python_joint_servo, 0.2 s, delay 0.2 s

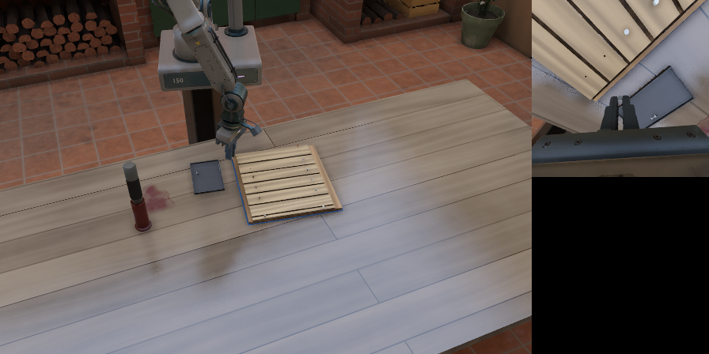R joints 10 53 30 123 -66 31 18, 435 86 65, -6 -10 -99, 83 -56 1, 6. Torso joints 605. Base. Camera 1711 56 1097, -74 8 -66, 12 99 0
arm.servo_j([0.177, 0.918, 0.516, 2.142, -1.161, 0.538, 0.322])
arm.gripper.move(0.006)
torso.move(0.605)
base.move(0.000, 0.000, 0.000)

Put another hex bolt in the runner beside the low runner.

arm.servo_j([0.103, 0.861, 0.372, 2.237, -1.658, 0.203, 0.905])
arm.gripper.move(0.003)
